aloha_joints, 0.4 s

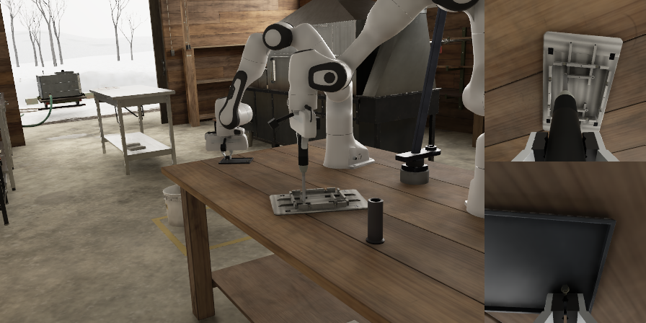R joints -40 33 -8 128 12 20 65, 406 -768 16, 0 -1 -100, 83 -56 0, 3. L joints 18 10 23 126 -7 43 26, 486 -2 215, 4 -1 -100, -34 -94 0, 31. Camera 1281 1202 523, -42 -87 -24, -89 45 -6
[0.313, 0.176, 0.399, 2.195, -0.124, 0.744, 0.447, 0.39, -0.702, 0.572, -0.140, 2.229, 0.215, 0.343, 1.142, 0.03]

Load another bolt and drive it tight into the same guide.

[0.310, 0.146, 0.404, 2.184, -0.105, 0.782, 0.433, 0.00, -0.702, 0.572, -0.140, 2.229, 0.215, 0.343, 1.142, 0.00]
